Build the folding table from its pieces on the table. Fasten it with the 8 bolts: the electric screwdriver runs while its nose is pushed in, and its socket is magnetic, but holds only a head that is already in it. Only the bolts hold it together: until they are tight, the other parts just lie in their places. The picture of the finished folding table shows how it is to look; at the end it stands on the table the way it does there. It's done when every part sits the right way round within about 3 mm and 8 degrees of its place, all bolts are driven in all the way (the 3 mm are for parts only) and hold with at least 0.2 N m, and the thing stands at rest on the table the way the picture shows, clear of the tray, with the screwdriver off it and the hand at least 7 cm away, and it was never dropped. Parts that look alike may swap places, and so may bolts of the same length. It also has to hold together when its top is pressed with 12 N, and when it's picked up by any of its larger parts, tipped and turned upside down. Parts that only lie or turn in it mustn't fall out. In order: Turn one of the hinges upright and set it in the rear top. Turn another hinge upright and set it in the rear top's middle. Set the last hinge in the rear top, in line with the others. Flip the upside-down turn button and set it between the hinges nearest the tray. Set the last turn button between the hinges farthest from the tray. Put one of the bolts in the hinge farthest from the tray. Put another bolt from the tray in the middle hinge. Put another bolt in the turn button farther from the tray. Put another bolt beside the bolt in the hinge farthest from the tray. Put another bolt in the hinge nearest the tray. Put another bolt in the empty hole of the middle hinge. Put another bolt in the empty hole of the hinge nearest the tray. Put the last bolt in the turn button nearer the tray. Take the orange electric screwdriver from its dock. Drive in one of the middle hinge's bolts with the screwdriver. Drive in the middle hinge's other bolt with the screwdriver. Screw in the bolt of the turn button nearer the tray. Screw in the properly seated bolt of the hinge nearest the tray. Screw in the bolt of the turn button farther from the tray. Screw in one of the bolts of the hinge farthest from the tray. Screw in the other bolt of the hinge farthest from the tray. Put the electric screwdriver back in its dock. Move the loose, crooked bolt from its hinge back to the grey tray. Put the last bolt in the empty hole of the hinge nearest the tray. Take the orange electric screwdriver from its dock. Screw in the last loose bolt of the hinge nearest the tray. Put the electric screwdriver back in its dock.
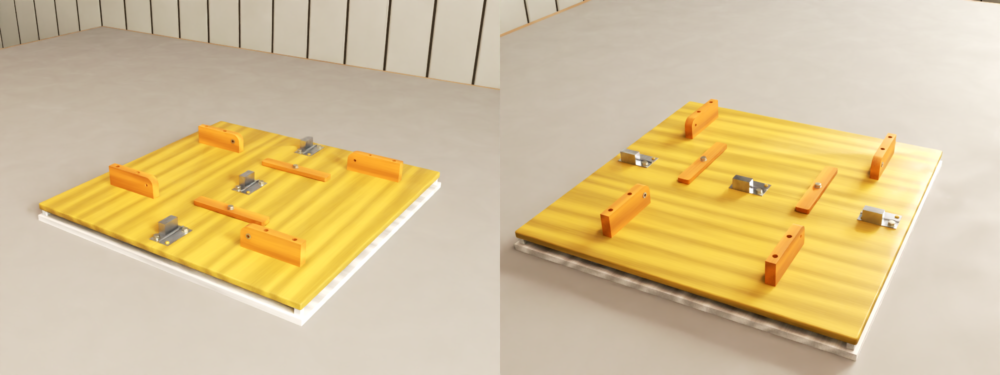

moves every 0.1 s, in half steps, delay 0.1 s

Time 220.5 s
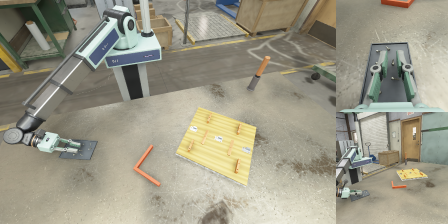C551 R393662329594534493493498400016e352634353

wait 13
R500500500500500500495
R500504500
R502508499
R501512497501498502505
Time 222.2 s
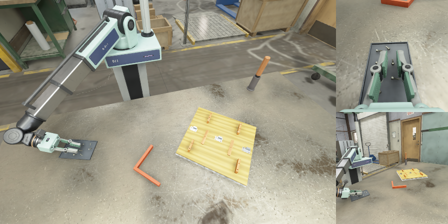C551 R393663328594534493493498400010e352634353

R501512497
R500510500
R500508500
R500508500
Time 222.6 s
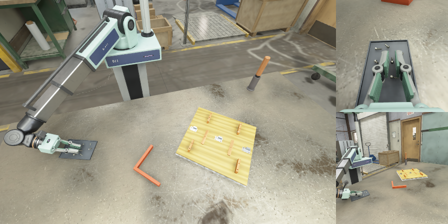C551 R393664328594535494494499400011e352635352

hold
R500506500
hold
hold
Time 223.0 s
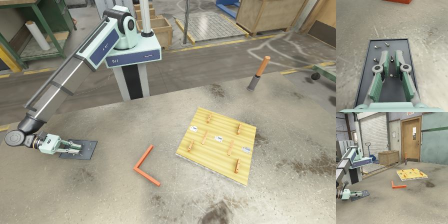C551 R393665328594535494494499400011e352636352

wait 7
R500502500500500500496
hold
hold
hold
